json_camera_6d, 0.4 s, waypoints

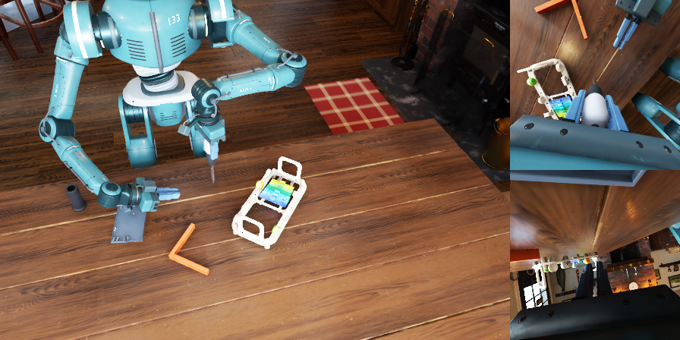R -262 77 1319, 82 1 57, -43 -65 63, 7. L -134 -57 1208, -2 69 72, -55 -61 57, 34. Base. Camera 1074, 2 -69 -72
{"right": {"position": [-0.262, 0.077, 1.319], "rotation": [-0.380, 0.757, 0.532, -0.425, -0.654, 0.626], "gripper": 0.007}, "left": {"position": [-0.134, -0.057, 1.208], "rotation": [-0.833, 0.386, -0.396, -0.553, -0.611, 0.567], "gripper": 0.034}, "base": [0.000, 0.000, 0.000]}

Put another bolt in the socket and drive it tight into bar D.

{"right": {"position": [-0.302, 0.090, 1.319], "rotation": [-0.519, 0.848, -0.109, -0.803, -0.440, 0.402], "gripper": 0.009}, "left": {"position": [-0.033, -0.063, 1.203], "rotation": [-0.833, 0.387, -0.395, -0.553, -0.611, 0.567], "gripper": 0.000}, "base": [0.000, 0.000, 0.000]}
